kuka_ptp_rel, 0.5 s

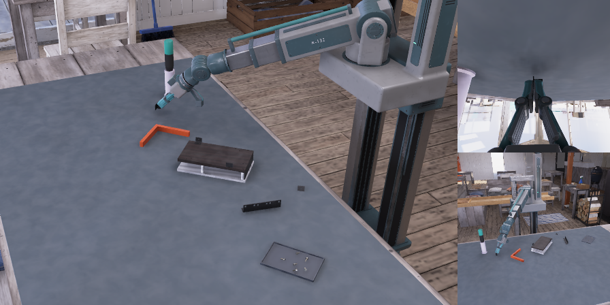R joints 30 70 73 71 -18 -30 21, 652 -394 40, 50 -46 -73, 65 76 -5, 1. Torso joints 680. Base. Camera 1324 1510 1097, -38 -75 -54, -90 44 2

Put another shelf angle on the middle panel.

PTP_REL {A1 -9.52, A2 1.05, A3 -17.7, A4 -17.5, A5 -10.12, A6 -3.40, A7 -22.81}
GRIP(0.0)
